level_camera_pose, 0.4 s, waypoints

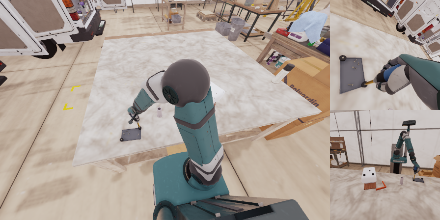R -198 642 404, 8 100 -3, -74 8 67, 28, tips 16 27 124, 25 70 125, 6 69 125. Base. Camera 801, 0 80 59, 100 0 0
R451660351508600497426508567028t500500500i500500500m500500500 B500500500

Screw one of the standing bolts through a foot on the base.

R450663351509600497426509566013t503527490i497487497m500486495
